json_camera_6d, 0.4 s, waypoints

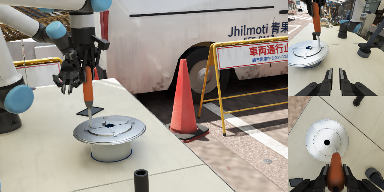R -186 -73 1131, 4 96 29, -55 26 -79, 32. L -304 -29 1369, 7 67 -74, -99 -2 -11, 14. Camera 557, -4 -95 -30
{"right": {"position": [-0.186, -0.073, 1.131], "rotation": [0.832, 0.130, -0.540, -0.554, 0.261, -0.790], "gripper": 0.032}, "left": {"position": [-0.304, -0.029, 1.369], "rotation": [0.087, -0.741, -0.665, -0.994, -0.020, -0.107], "gripper": 0.014}}

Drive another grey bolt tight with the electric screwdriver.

{"right": {"position": [-0.186, -0.069, 1.132], "rotation": [0.827, 0.140, -0.545, -0.561, 0.264, -0.785], "gripper": 0.022}, "left": {"position": [-0.304, -0.029, 1.369], "rotation": [0.087, -0.742, -0.664, -0.994, -0.020, -0.107], "gripper": 0.014}}
